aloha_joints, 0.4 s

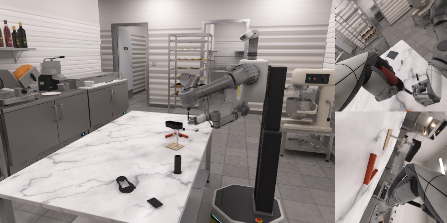R joints -2 25 -53 104 -70 -31 10, 504 -64 865, 93 -25 -25, 27 96 6, 0, tips 19 46 122, 20 55 123, 7 48 68, -11 47 61. L joints 60 35 -58 122 71 -66 2, 504 -60 1040, 2 -3 -100, -2 100 -3, 29, tips 16 -32 133, 26 -76 135, 7 -77 135, -11 -72 131. Torso joints 802. Base. Camera 140 1751 1424, 28 -93 -24, -96 -29 0
[1.039, 0.617, -1.006, 2.133, 1.243, -1.156, 0.027, 0.28, 0.016, -0.032, 0.133, 0.026, -0.076, 0.135, 0.007, -0.077, 0.135, -0.011, -0.072, 0.131, -0.028, 0.436, -0.930, 1.821, -1.220, -0.546, 0.169, 0.00, 0.019, 0.046, 0.122, 0.020, 0.055, 0.123, 0.007, 0.048, 0.068, -0.011, 0.047, 0.061, 0.802, 0.000, 0.000, 0.000]

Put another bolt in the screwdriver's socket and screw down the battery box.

[1.040, 0.618, -1.005, 2.135, 1.243, -1.157, 0.029, 0.13, 0.023, -0.071, 0.115, 0.022, -0.047, 0.124, 0.007, -0.064, 0.130, -0.011, -0.072, 0.131, -0.028, 0.436, -0.929, 1.821, -1.221, -0.546, 0.170, 0.00, 0.020, 0.049, 0.120, 0.021, 0.051, 0.121, 0.007, 0.048, 0.069, -0.011, 0.047, 0.061, 0.803, 0.000, 0.000, 0.000]
